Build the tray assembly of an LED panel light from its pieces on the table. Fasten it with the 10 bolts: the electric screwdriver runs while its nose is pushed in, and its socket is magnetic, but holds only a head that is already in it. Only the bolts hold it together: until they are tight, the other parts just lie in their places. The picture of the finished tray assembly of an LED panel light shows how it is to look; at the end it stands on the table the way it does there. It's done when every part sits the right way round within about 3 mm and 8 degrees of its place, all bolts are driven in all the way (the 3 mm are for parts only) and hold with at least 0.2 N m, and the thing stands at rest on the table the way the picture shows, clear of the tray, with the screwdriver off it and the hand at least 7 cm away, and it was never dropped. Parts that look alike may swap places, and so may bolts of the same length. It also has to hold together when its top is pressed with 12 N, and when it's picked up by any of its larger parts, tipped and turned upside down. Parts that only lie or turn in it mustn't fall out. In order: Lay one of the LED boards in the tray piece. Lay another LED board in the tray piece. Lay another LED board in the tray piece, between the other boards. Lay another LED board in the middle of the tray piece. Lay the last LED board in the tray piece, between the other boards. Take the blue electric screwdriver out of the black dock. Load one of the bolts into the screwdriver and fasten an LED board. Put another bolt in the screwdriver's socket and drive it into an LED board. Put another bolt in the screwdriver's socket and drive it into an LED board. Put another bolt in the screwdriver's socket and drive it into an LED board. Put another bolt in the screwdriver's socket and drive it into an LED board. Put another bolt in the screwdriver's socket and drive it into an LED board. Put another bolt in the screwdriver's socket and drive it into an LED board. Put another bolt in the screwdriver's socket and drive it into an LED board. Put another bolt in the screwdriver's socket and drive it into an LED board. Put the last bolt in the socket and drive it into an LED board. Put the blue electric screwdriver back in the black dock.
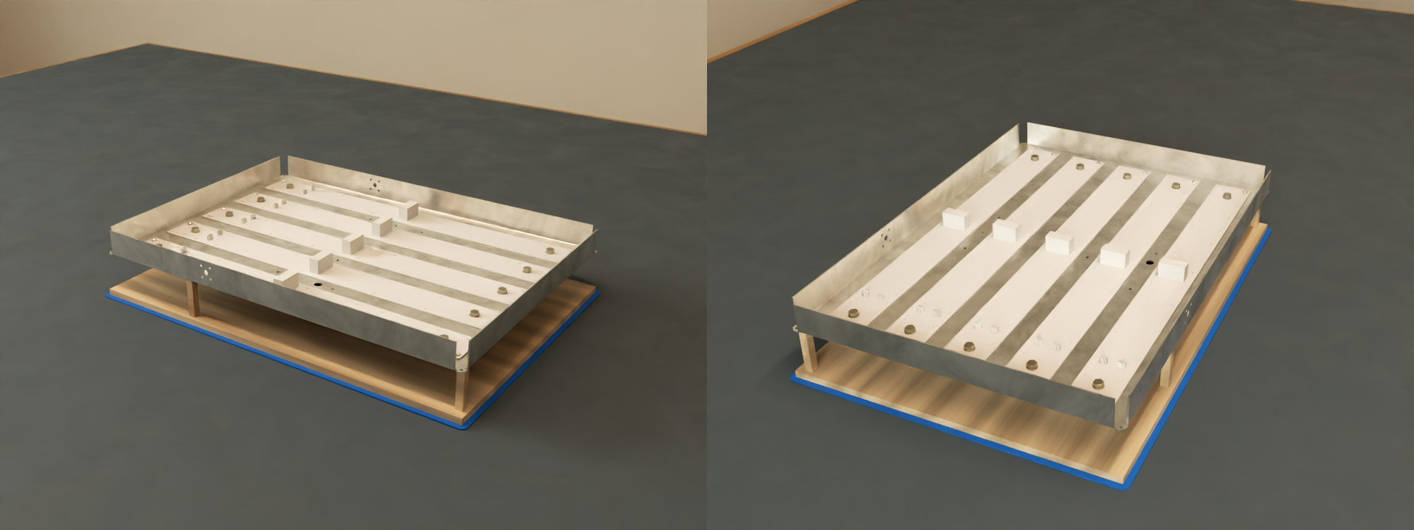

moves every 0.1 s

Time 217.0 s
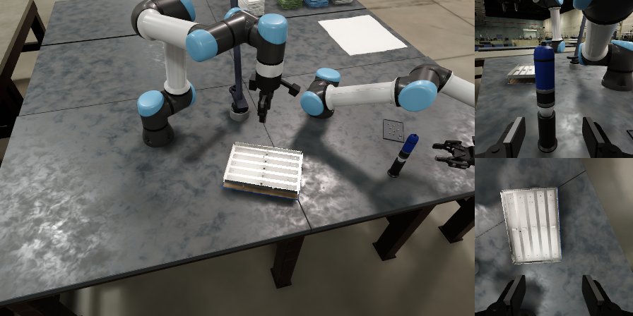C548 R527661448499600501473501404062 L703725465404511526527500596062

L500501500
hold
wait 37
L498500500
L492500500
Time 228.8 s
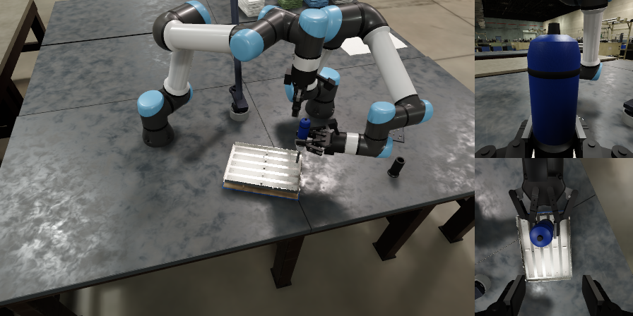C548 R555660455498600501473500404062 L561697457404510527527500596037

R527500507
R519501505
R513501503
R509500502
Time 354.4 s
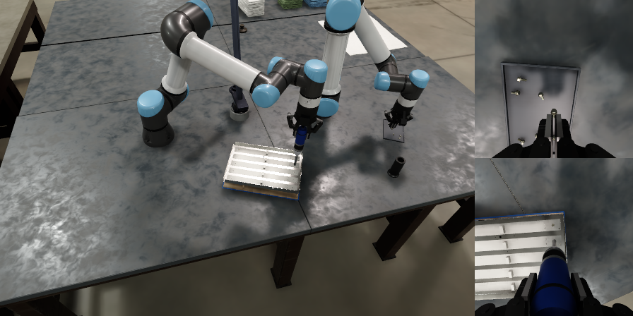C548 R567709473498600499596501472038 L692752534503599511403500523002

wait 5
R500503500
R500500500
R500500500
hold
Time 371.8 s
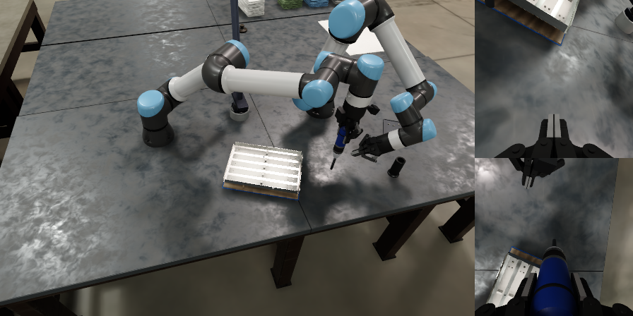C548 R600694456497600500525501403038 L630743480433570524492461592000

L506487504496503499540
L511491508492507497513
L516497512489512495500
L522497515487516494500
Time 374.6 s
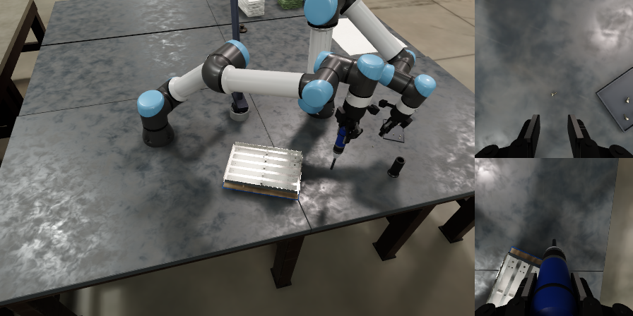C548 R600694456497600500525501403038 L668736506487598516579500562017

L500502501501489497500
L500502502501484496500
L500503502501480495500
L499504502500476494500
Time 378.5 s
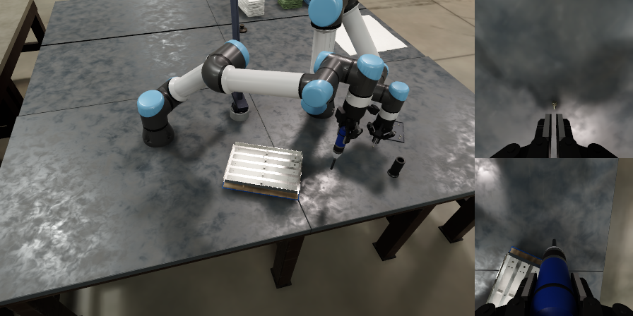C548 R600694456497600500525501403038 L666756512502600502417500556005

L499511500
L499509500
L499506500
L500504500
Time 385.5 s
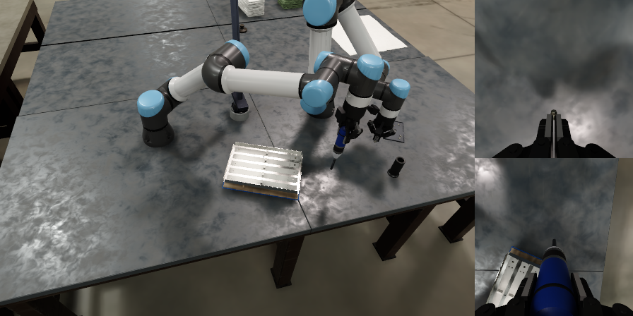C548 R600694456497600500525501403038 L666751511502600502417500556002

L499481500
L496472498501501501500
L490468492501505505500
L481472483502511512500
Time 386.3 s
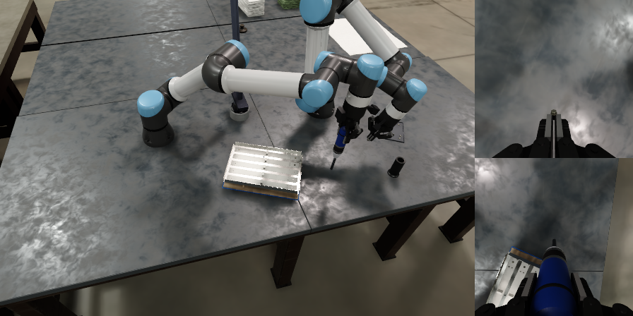C548 R600694456497600500525500403038 L649738497472595511443475578002

L467508470498517522500
L467508470497516522500
L466508470496516523500
L467507470494515523500
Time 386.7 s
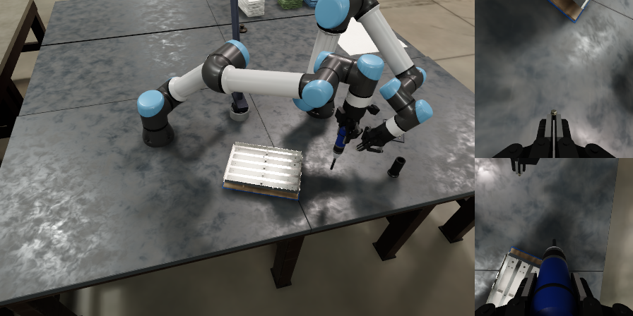C548 R600694456497600500525500403038 L635741484447583517474465590002

L468507469493514523500
L468508469492513523500
L467508469492513524500
L467506470491511524500
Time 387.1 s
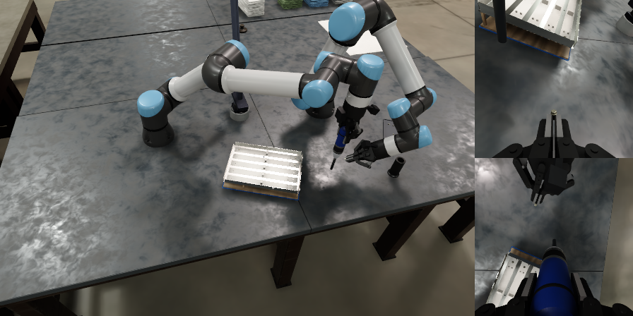C548 R600694456497600500525501403038 L621744471426564522504471596002

L467506471490510524500
L468507472490509523500
L472508474491507521500
L477507478492505518500
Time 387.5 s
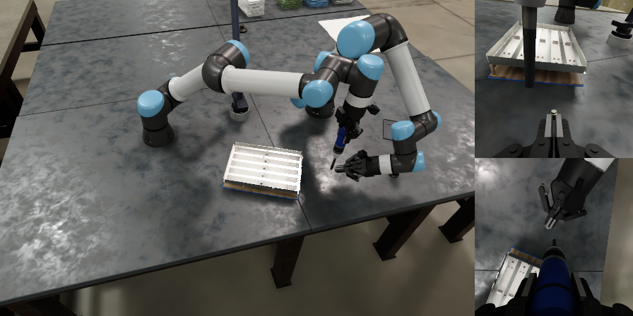C548 R600694456497600500525500403038 L609746461414545525521487597002

L483505483493503514500
L489504488495501510500
L492503492497501507500
L494502495498501505500
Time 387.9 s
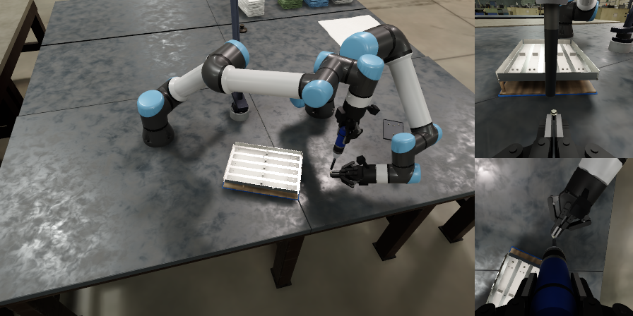C548 R600694456497600500525500403038 L603747455409532526527498596002

L496501496
L498501498499500501500
hold
hold
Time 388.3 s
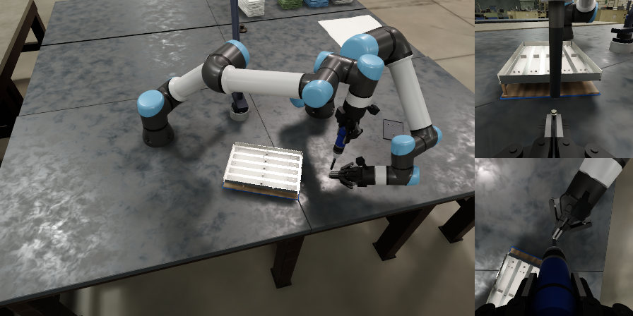C548 R600694456497600500525501403038 L602748454408531525527500596002

hold
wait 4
R499502500
R499507500
R499510499
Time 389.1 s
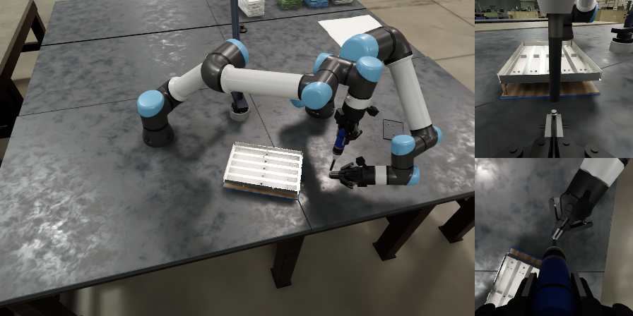C548 R600696456497600500525501403038 L602748454408531525527500596002

R500510499
R500507500
R500504501 L501499500
R500502500
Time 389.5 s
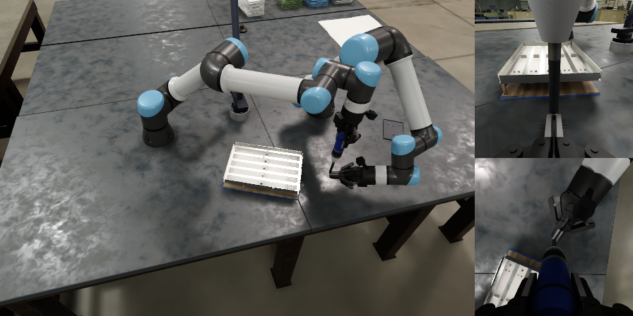C548 R600700455497600500525500403038 L603748454408531525527500596002

hold
R499500500500501500500
hold
hold
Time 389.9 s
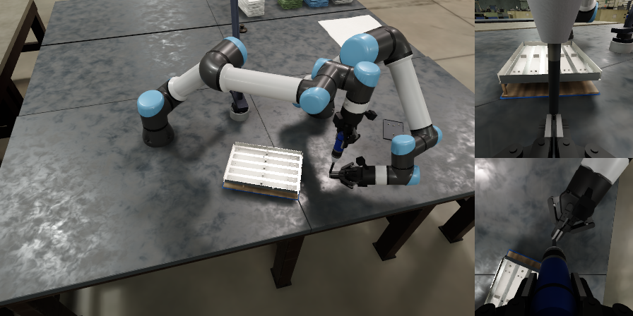C548 R600700455498600500524500403038 L603748454408531525527500596002

hold
hold
R500499500500498500500
R500499500500493500500
R500499501500486500500
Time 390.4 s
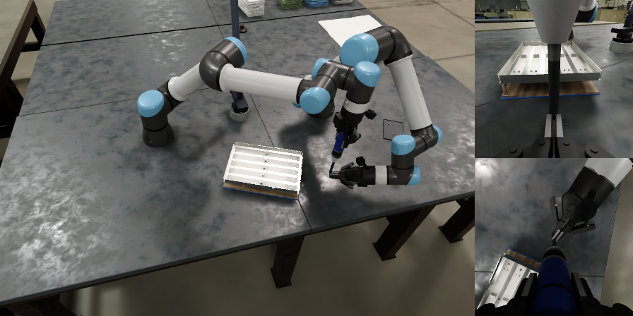C548 R600700455498600500531501405038 L603748454408531525527500596002

R500500501500478500500
R499500501500473500500
R499499500500471500500
R499499500500471500500
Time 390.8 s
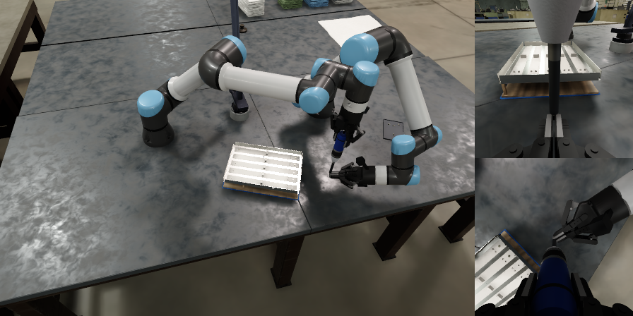C548 R600700456498600499562500422038 L603748454408531525527500596002

R500500500500471500500
R500499500500470500500
R500499500500470500500
R499499500500475500500
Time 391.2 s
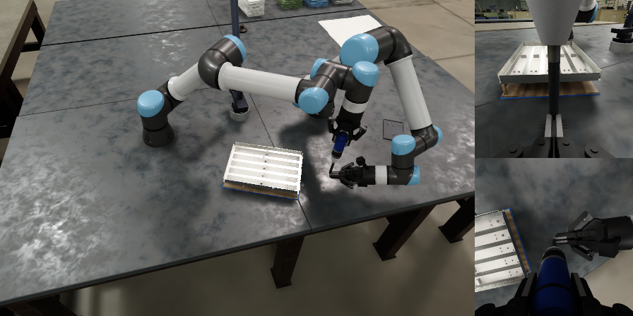C548 R600700456499600499590501456038 L603748454408531525527500596002

R500500500500487500500
R500500500500498500500
R500500500500505500500
R500500500500508500500
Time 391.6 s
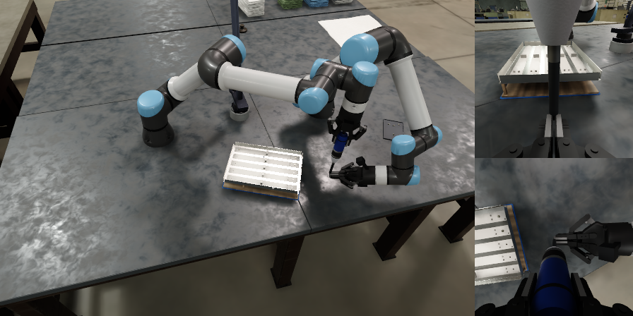C548 R600700456499600499593501463038 L603748454408531525527500596002

hold
hold
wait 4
L499500500500500501514
hold
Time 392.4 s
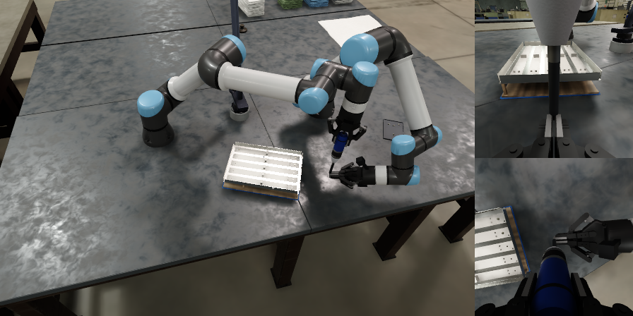C548 R600700456499600499592501460038 L602748454408530525527500596005

R500499500 L500500500500500500504
R500496500
R500494500
R500493499
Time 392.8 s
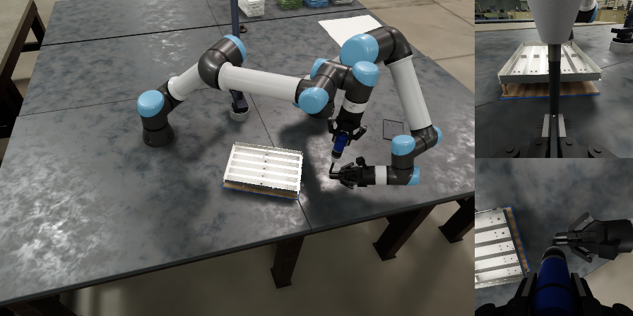C548 R600700456499600499592501460038 L602748454408530525527500596007

R500492500
R500490500
R500490500
R500490500
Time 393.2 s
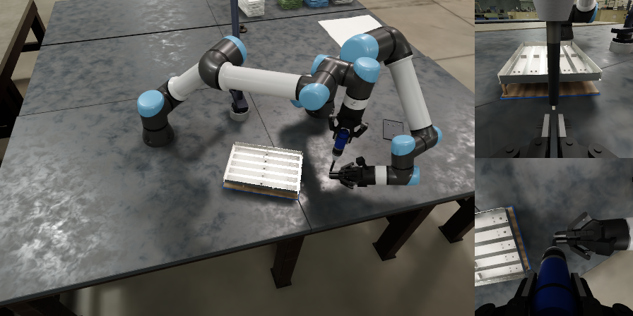C548 R600697455499600499592501460038 L602748454408530525527500596007

R500493500
R500495500
hold
hold
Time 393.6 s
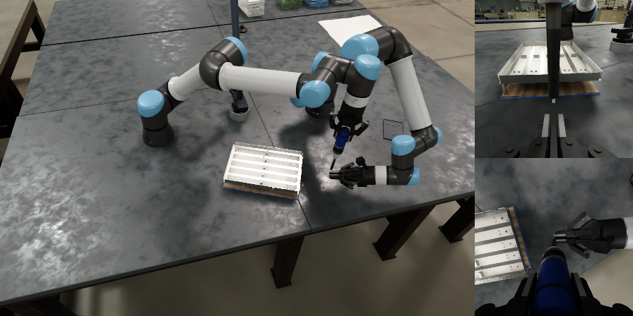C548 R600694455499600499592501460038 L602748454408530525527500596007

hold
hold
hold
hold
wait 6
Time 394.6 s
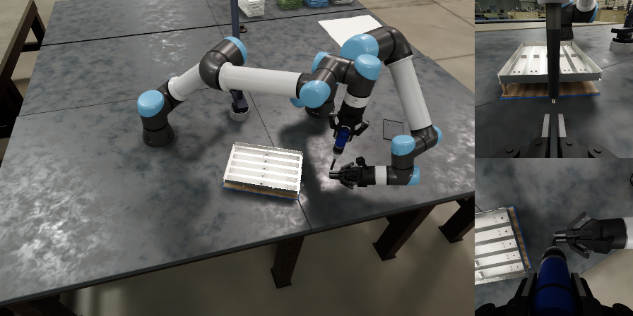C548 R600694455499600499592501460038 L602748454408530525527500596007

hold
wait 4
L500500500500500500507
R498496501 L505500498
R495492502 L512500496500500500493
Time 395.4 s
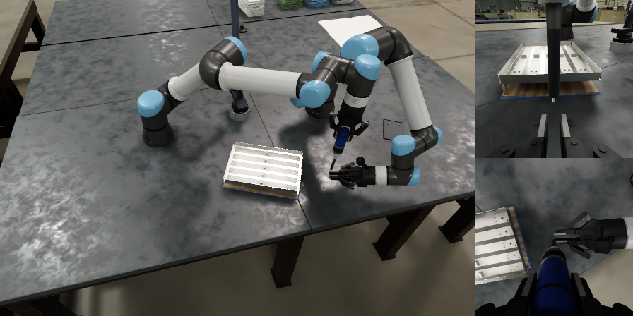C548 R600694455499600499592501460038 L603748454408530525527500596013

R488492504 L522499497501500499500
R481496507500499500500 L530499500503499497500
R471497510 L531499510506497493500
R461498513500499500500 L527500524510495488500
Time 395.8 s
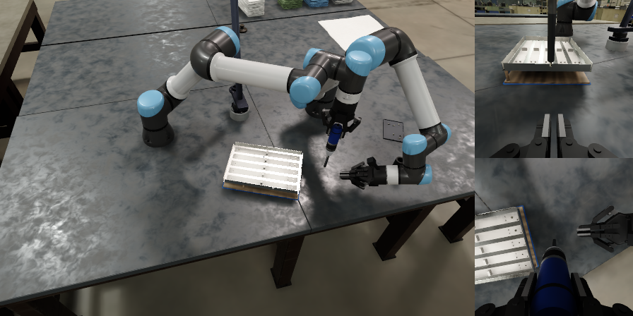C548 R591693459499600499592501461038 L615748455409534525524494597006

R455496514500498500500 L521499535513493484500
R452496516500498500500 L519499542516491481500
R451495517500498500500 L520499543516490479500
R450495518500498501500 L522499543515489479500
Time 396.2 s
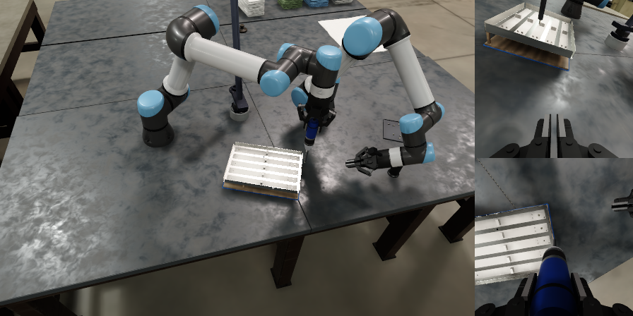C548 R571692465500600499593500464038 L624748472417551522506469595006

R450495518500498501500 L525499540514488479500
R451496516500498501500 L528499537514487480500
R452497516500498501500 L532498533514486480500
R452498516500498501500 L536498531513485480500
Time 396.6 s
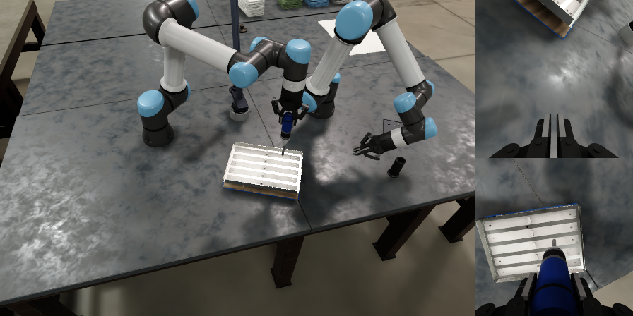C548 R549691473500600499594500467038 L637747488430569519475452584006

R452498516 L537498530511485480500
R453498516500498501500 L537498529511484480500
R453498516 L537498529510482481500
R453499515500498501500 L537498529509481481500
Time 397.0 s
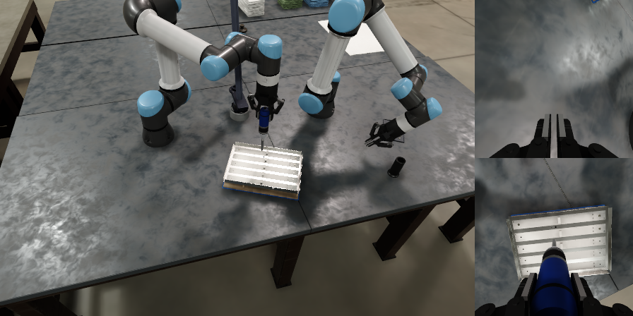C548 R528691480500600499595500469038 L654746501447583515442451565006

R455499513500498500500 L537497529508481481500
R457499513 L537497530507481481500
R464504511500499501500 L538497530505480481500
R473514508 L538498529504479481500
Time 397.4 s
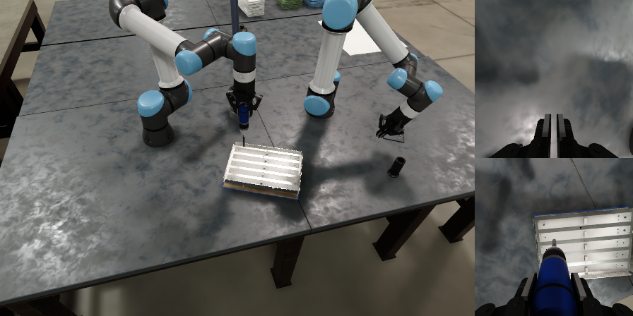C548 R510692486501600499596499471038 L670745513466594510415465540006

R483520505500499501500 L538499529504478482500
R494520503 L538498529502477483500
R500515502 L536498527501479484500
R500511501 L531500524500481485500
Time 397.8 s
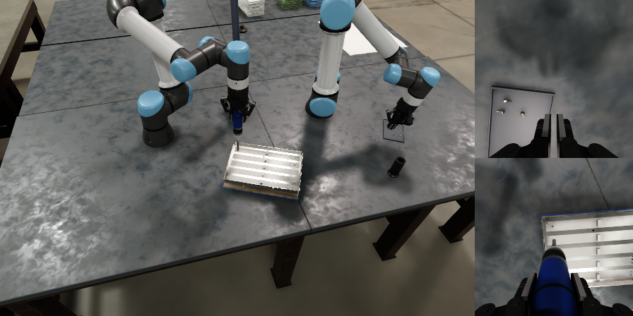C548 R505701488500600499596500472038 L684745524484599505402484511006

R500506501 L525506519500485488500
R500504500 L518513513500489491500
R500502500 L510517508500494494500
L504516504
